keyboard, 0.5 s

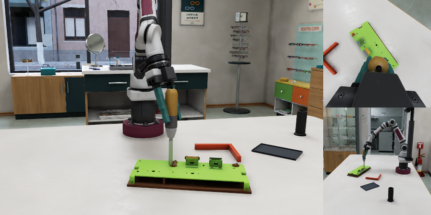R 31 214 895, 26 92 -28, -73 0 -68, 34. Camera 385, 0 20 98, 100 -1 0

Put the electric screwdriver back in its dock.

> r12 s1 x33
